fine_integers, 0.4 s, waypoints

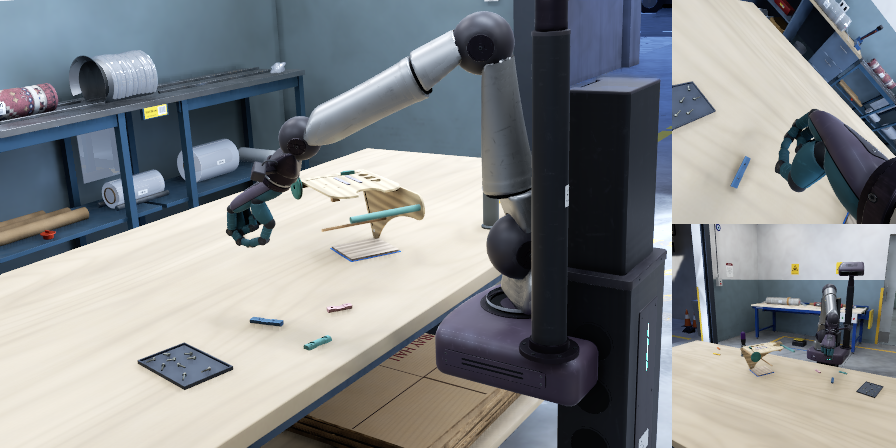R 506 202 142, -1 0 -100, 98 19 0, 0, tips 18 40 106, 19 52 108, 7 45 62, -10 43 56, -22 42 51. Base. Camera -560 1277 622, 60 -75 -28, -79 -61 -6
50552,20212,14169,-19971,-24160,-5,0,1784,3954,10596,1929,5168,10766,661,4496,6246,-1002,4291,5584,-2179,4169,5073,0,0,0

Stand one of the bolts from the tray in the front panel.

53846,10500,19293,-21075,-23687,424,0,1968,5431,9570,2330,3668,9567,661,4475,6311,-1018,4318,5572,-2110,4090,5138,-5,-16,0
